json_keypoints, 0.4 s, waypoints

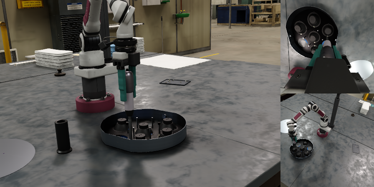R 422 -147 164, 0 0 -100, 21 -98 0, 35. Camera 1169 -741 435, -73 63 -27, 66 75 -5
{"arm": {"points": [422.0, -147.0, 284.0, 415.9, -120.3, 164.0, 427.3, -174.3, 164.1]}}

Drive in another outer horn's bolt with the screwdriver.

{"arm": {"points": [424.7, -146.9, 285.0, 422.4, -137.5, 165.0, 426.5, -157.0, 165.1]}}
